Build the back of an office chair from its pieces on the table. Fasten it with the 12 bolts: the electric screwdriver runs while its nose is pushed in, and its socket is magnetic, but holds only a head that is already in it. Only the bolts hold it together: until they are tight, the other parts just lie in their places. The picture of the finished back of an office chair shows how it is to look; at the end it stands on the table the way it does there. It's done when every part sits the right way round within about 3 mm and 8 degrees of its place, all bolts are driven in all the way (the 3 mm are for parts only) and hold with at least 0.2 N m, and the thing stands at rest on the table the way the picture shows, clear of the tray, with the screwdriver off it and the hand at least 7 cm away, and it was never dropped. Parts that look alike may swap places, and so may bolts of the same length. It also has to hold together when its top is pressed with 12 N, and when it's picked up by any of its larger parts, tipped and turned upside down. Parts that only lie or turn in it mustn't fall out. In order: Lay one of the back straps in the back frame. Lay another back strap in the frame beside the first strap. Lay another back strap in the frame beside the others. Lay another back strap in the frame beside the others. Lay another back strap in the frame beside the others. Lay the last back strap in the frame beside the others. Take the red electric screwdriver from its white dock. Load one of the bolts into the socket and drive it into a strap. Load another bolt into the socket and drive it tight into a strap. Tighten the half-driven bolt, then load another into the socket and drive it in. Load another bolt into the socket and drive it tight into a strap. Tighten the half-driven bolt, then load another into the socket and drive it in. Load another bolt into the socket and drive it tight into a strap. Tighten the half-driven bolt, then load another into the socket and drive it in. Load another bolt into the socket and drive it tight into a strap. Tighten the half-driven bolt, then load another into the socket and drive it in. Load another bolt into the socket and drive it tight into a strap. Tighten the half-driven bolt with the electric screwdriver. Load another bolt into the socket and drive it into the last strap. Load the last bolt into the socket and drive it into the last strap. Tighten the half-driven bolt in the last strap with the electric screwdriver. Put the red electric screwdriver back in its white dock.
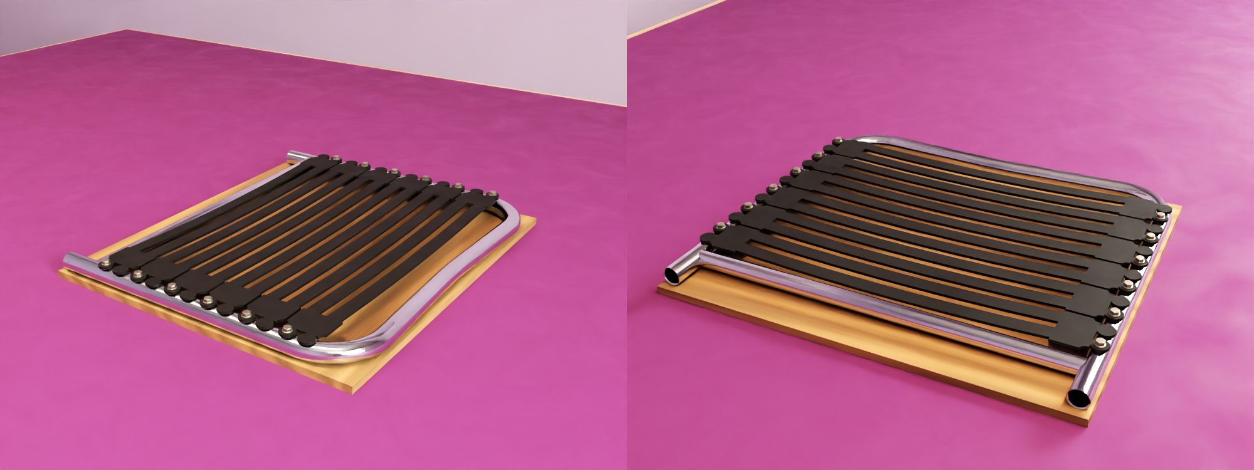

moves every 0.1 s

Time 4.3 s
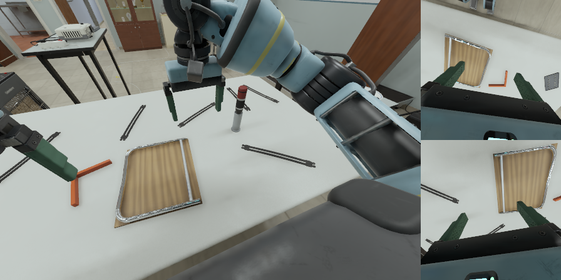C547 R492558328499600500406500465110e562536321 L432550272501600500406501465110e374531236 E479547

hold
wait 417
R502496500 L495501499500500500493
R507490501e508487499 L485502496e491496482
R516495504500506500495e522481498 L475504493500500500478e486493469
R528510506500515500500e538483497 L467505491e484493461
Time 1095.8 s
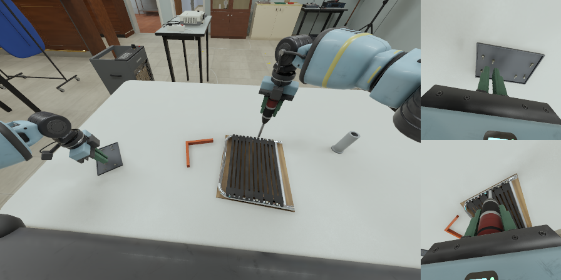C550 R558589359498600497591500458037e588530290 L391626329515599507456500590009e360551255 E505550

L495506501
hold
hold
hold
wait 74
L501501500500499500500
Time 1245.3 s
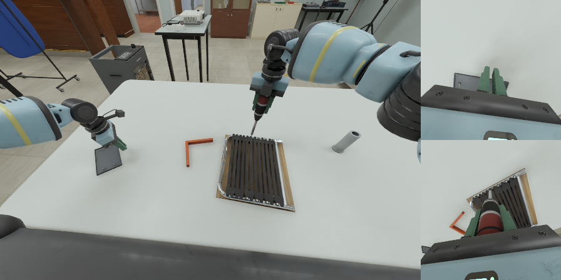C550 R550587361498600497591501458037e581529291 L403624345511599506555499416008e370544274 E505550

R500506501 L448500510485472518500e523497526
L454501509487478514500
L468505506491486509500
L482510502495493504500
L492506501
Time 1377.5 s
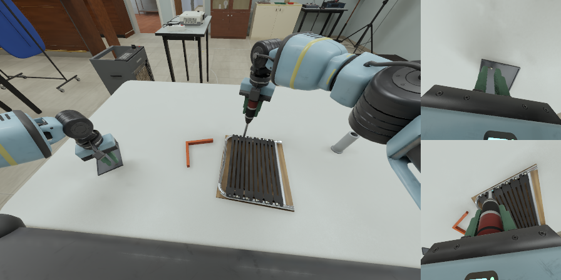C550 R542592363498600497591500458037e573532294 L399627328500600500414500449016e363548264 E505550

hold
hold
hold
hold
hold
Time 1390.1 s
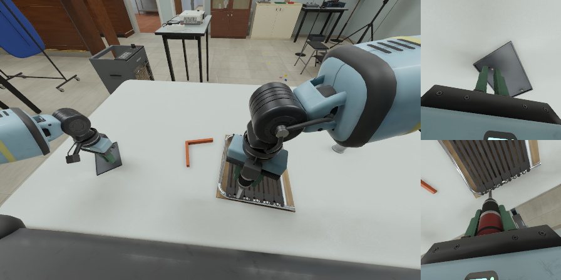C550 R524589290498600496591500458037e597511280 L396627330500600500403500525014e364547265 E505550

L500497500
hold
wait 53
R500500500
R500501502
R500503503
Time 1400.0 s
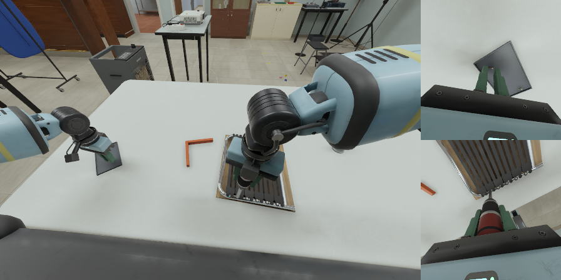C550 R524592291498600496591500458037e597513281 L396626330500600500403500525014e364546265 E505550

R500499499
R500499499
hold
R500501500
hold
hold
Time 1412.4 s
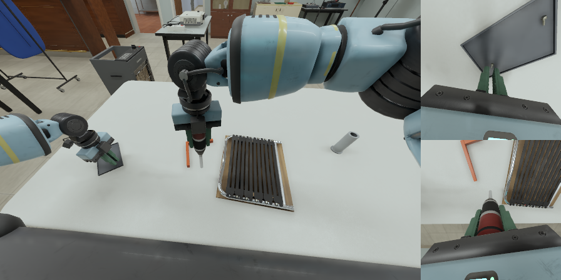C550 R493582315500600496599500513037e565517291 L399631330517598496519500598009e364550264 E505550

L501507500
L500505500
L500502500
hold
L500501499500500500491
hold
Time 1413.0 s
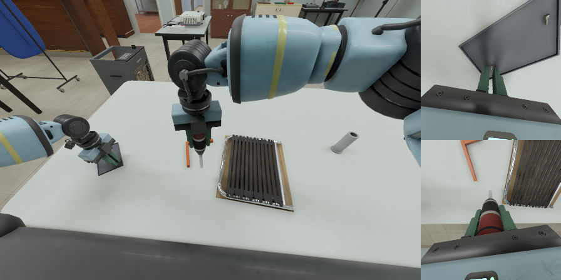C550 R493582315500600496599500513037e565517291 L399633330517598497519500598004e364551265 E505550

hold
hold
hold
hold
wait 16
L501498500500499501500
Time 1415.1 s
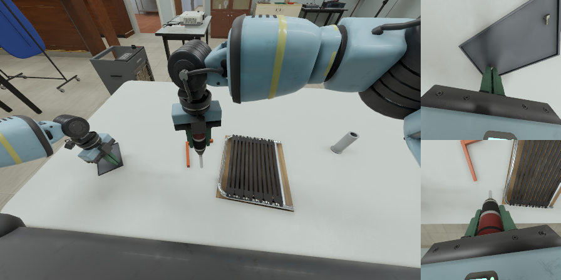C550 R493582315500600496599500513037e565517291 L399633330517598496519500598002e364551265 E505550

L503488500500495502500
L508481500501489505500
L517485498500480510500e502491506
L525492497499472514500
L527496496498467516500
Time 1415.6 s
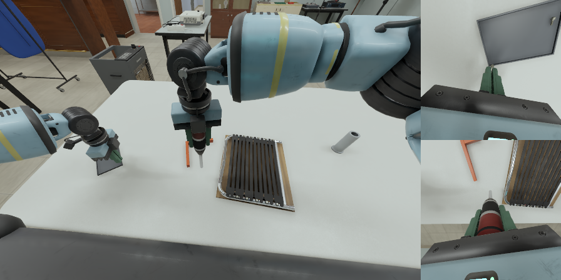C550 R493581314500600496599500513037e565517291 L408625329501600499485501599002e365547267 E505550

L526499496496464517500
L525501494492462517500e529500538
L525501493490460517500
L526500492487459516500
L527500490485458514500
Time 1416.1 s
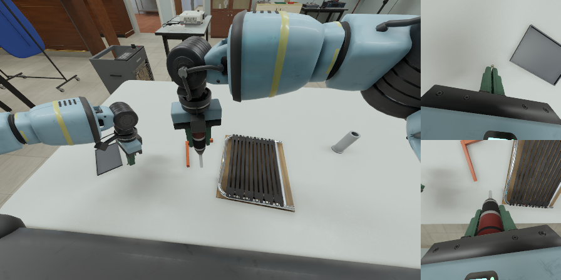C550 R493581314500600496599500513037e565517291 L421625325479594473423501563002e381548285 E505550

L528499491483459511500e535509526
L530499491482459508500
L532499491481459505500
L533499491480459502500
L535498493480459499500e513517504
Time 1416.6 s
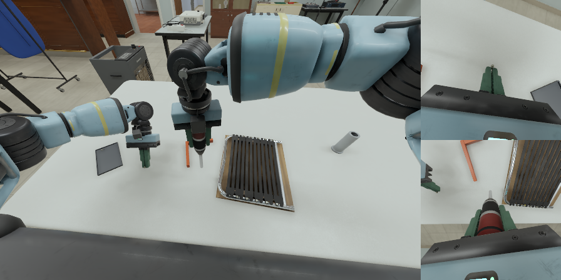C550 R493581314500600496599500513037e565517291 L438625320506575434400501491002e396556295 E505550

L537498494480460496500
L541498496481459493500
L542498497483459490500
L545498498485462489500e481518484
L550498498488466489500
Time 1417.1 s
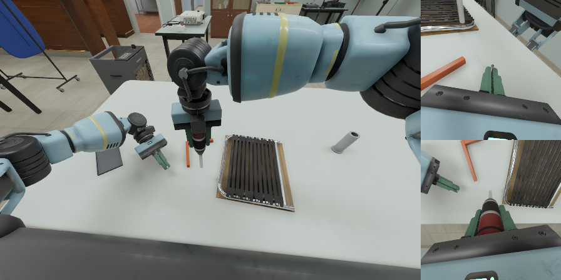C550 R493581314500600496599500513037e565517291 L462624318564546439432499427002e393566291 E505550

L553499497493477492500e493520488
L552499496498490495500
L549501495
L545501495
L535499495
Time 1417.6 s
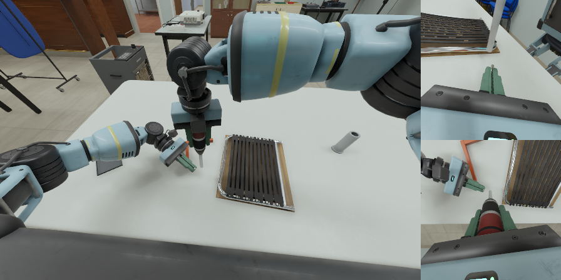C550 R493581314500600496599500513037e565517291 L487624316575540447443499418002e398574290 E505550

L523496497
L512496499
hold
L501500500500499500500
L500500500
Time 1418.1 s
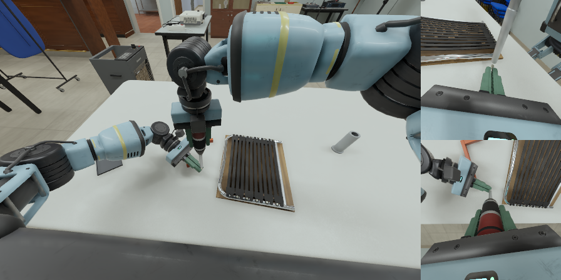C550 R493581314500600496599500513037e565517291 L492623315575540448443500418002e401574292 E505550

hold
hold
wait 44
R500501500
R499505500
R499507500 L500499500
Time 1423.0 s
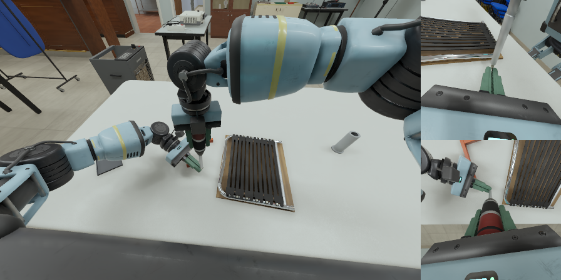C550 R493583314500600496599500513037e565517291 L492623315575540448443500418002e400574292 E505550

R499506500
R500503499500504500500
R500501499500512500500e499495499
R500500500500517500500
R499500500500518500500 L500498500
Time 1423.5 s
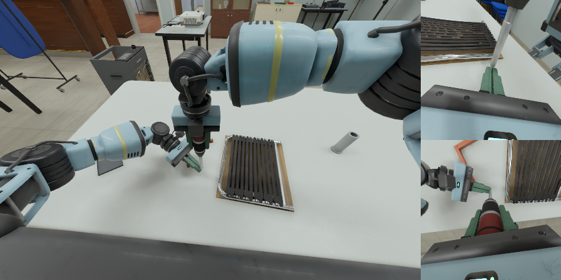C550 R492585315500600496600500495037e565517291 L492624316575540448443500418002e401574292 E505550

R499501500500519500500
R499500500501519500500
R499500500501519500500
R500500500500519500500
R500500501500519500500
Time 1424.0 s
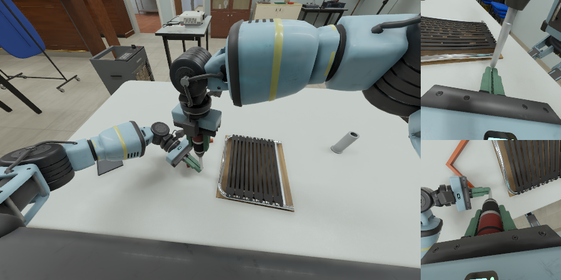C550 R492585315498600496592500460037e564516291 L492623316575540448443500418002e401574292 E505550

R500500501500518500500
R499500500501518500500
R499500500501519500500
R499500500500519500500
R500500501500519500500
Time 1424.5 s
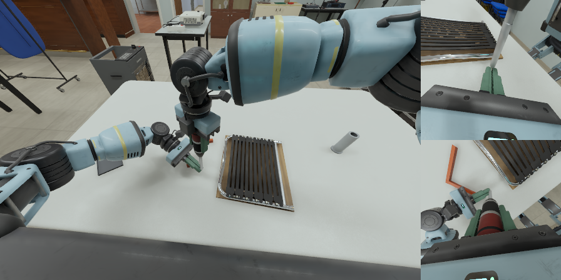C550 R492585315497600497572500431037e564514290 L492623316575540448443500418002e401574292 E505550

R500500500500519500500
R500499500500518500500e498492497
R499499500500514500500
hold
hold
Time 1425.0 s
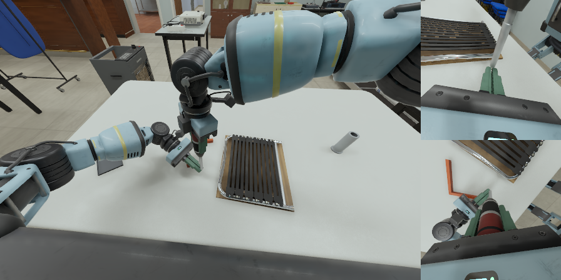C550 R492584315497600497554500416037e563511289 L492623315575540448443500418002e401574292 E505550

hold
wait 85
R500500500500498500500
R500500500500490500500
R500500500500483501500
R500500500500481501500
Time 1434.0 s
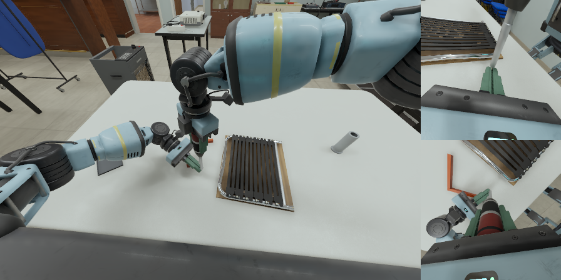C550 R492585315497600497565500424037e564512289 L492623316575540448443500418002e401574292 E505550

R500500500500481500500
R500500500501482500500
R500500499501482501500
R500500500500481501500
R500500500500481500500
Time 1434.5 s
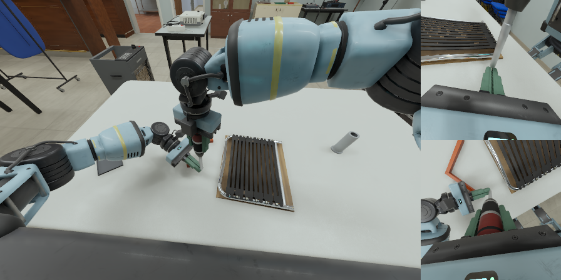C550 R492585315498600496587500451037e564515290 L492623316575540448443500418001e401574292 E505550

R500499500501481500500
R500499500501481501500
R501500500500482501500
R500500500500482501500
R500500500501481500500
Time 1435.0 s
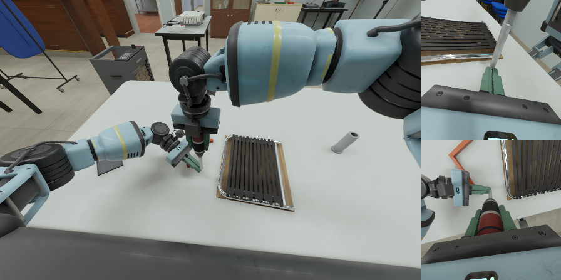C550 R492585315499600495599500484037e564517291 L492623316575540448443500418002e401574292 E505550

R500500500501481500500
R500500500500482501500
R501499500500488501500
R500499500501502501500
R499500500501513500500
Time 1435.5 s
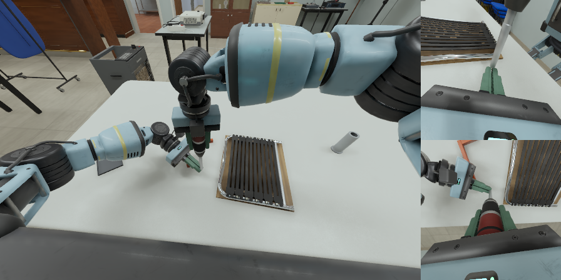C550 R492585314500600496600500506037e564518291 L492623316575540448443500418002e401574292 E505550

R499500500500518500500
R499500500500519500500
R500499500501520501500
R500499500501519500500e500493497
R499499500500519500500
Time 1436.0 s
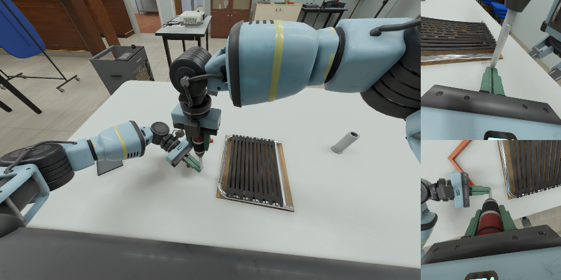C550 R492584314499600496596500472037e564516291 L492622315575540448443500418001e400574292 E505550

R499499500500519500500
R499498501501519500500
R499500500500518500500
R499500500500518500500
R499499500500519500500
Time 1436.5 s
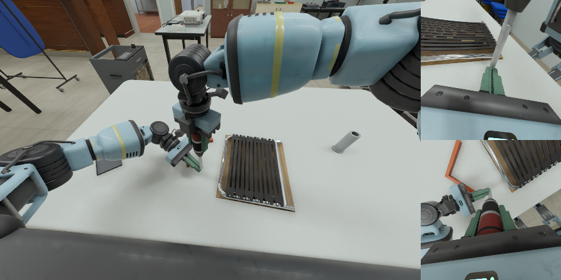C550 R492583314498600496580500440037e564513290 L492622315575540448443500418002e400574291 E505550

R500499501500519501500
R500499501500519501500
R500499500500519500500
R499499500501516500500
hold
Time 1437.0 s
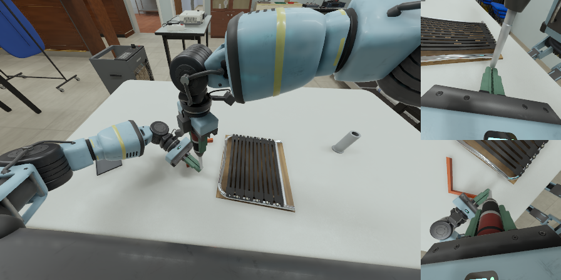C550 R491583314497600498555500417037e564511289 L492622315575540448443500418002e400574291 E505550

R500499500500502500500
hold
hold
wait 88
R500498500
R500495500
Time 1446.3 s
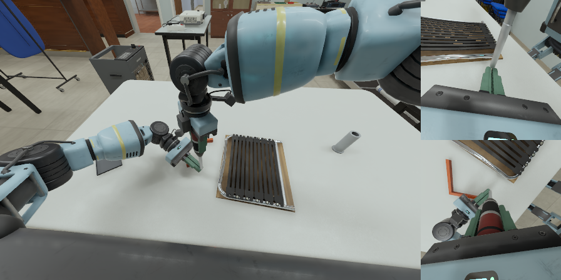C550 R491583314497600498554500416037e564511289 L492622315575540448443500418002e400574291 E505550

R500492500
R500490500
R500491500500497500500
R500492500500490500500
R500493500500484500500
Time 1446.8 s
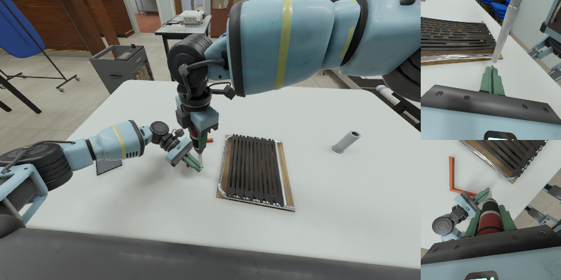C550 R491579315497600497562500422037e564509288 L492622315575540448443500418002e400574291 E505550

R500493499500481500500
R500493499500481500500 L500498500499500499500
R500493499500481500500 L500495500499500498500
R501494500500482500500e501499500 L500493500499500498500
R501494500500482500500 L500492500498500497500e501503497
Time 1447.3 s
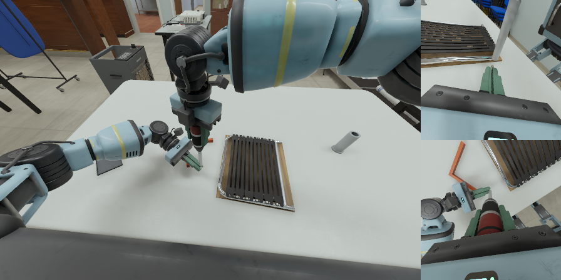C550 R492577315498600497585500448037e564511289 L492620315577537447443500418002e400574291 E505550

R500493500500481500500 L501491500498500497500
R500493500500481500500 L501492499497501497500
R501493500500481500500 L500490500497500496500
R501493500500481500500 L500492499498500496500e499506497
R500493499500482500500 L500493499498500497500
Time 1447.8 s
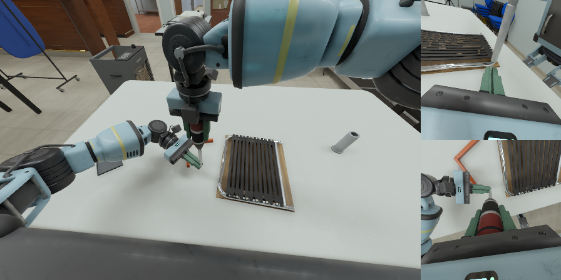C550 R492574315499600496598500481037e564512289 L492616315578530446443500418002e400577290 E505550

R500493499500482500500 L501494500498500497500e501507497
R500493500500481500500 L501494500
R501493500500481500500 L500495500499500499500
R500494500500484500500 L500494500499500499500
R500496500500492500500 L500497500
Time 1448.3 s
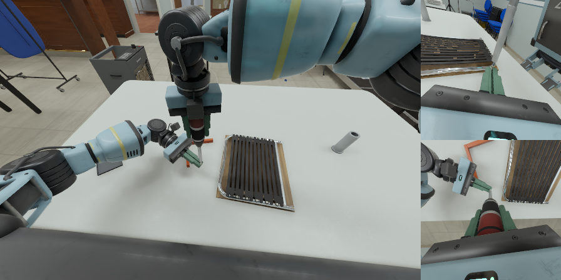C550 R492571314501600496599500513037e564513289 L492613315579526445443499418002e400578289 E505550

hold
hold
hold
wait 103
R500501500
R500505500
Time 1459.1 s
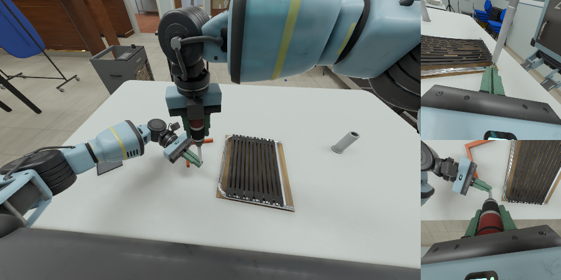C550 R492571315501600496599500513037e564513290 L492613315579526445443499418002e400578290 E505550

R500509499
R500508499 L500499500
R501505500500502500500
R500502500500509500500
R500501500500516500500
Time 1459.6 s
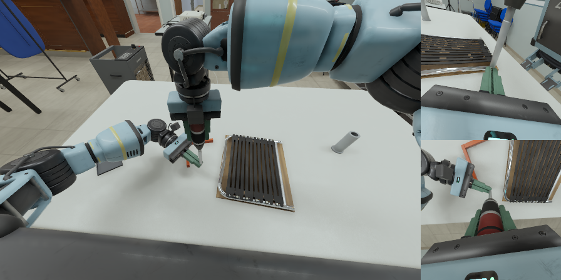C550 R492574314500600496600500504037e564514290 L492613315579527445443499418002e400578290 E505550

R499500500500519500500
R500500500500519500500
R500500500500519500500
R500500500500519500500e500493497
R499500500500519500500
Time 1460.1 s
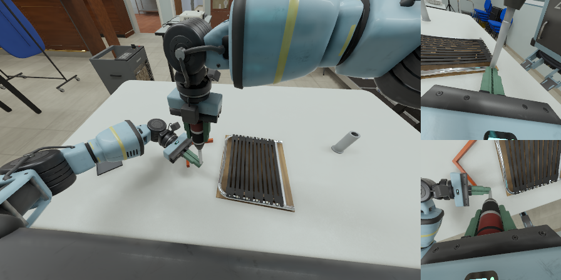C550 R492574315499600496595500468037e564512289 L492613315579526445443499418001e400578289 E505550

R499500500500518500500
R499500500501518500500 L500499500500500499500
R499499500500519500500
R500499500500519500500
R500499500500519500500
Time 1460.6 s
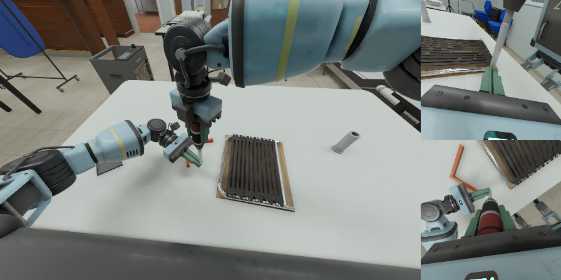C550 R492574315497600497578500438037e564509288 L492612315579526445443500418002e400578289 E505550

R500499500500519500500
R500499500500518500500
R499499500500518500500
R499499501500516500500
R500499500500509500500
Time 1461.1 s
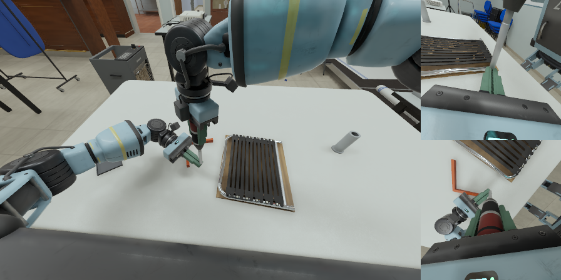C550 R492575315497600497555500416037e564507287 L492612315579526445443500418002e400578289 E505550

R500499500500503500500
hold
hold
hold
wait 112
L500500500500500500515
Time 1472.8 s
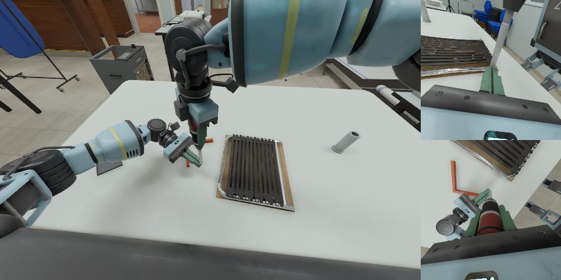C550 R492575315497600497554500416037e564507287 L492612315579526445443500418003e400578289 E505550

L500500500500500500507
R500498500
R500494500
R501489499 L499500500500500500492
R505491495 L491501501
